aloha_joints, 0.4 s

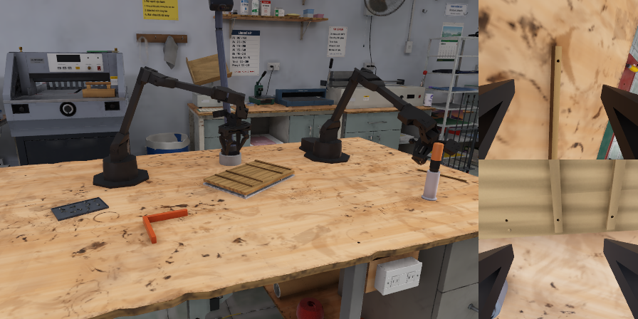R joints 68 23 79 7 87 37, 200 -59 876, -18 -10 -98, 49 -87 0, 62. L joints -16 25 93 -37 81 20, 409 694 833, -39 50 -77, -26 74 62, 59. Camera 1417 -471 1230, -90 33 -29, 34 94 1
[-0.276, 0.440, 1.629, -0.641, 1.413, 0.347, 0.90, 1.183, 0.404, 1.383, 0.127, 1.515, 0.651, 0.94]

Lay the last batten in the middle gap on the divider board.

[-0.302, 0.445, 1.605, -0.593, 1.396, 0.291, 0.75, 1.183, 0.404, 1.383, 0.127, 1.515, 0.651, 0.94]
